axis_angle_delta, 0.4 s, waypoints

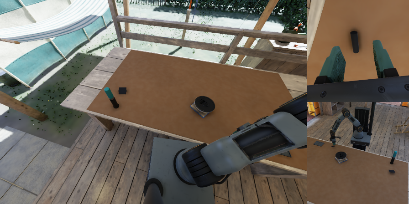R 270 -345 68, 0 1 -100, 84 55 0, 48. Base. Head 8 56. Camera 10 176 736, 55 8 -83, 14 -99 0

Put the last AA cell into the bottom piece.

position: -0.4 -0.5 -0.4; rotation: 0.00 -0.02 -1.00 4.8
base: 0.0 0.0 0.0
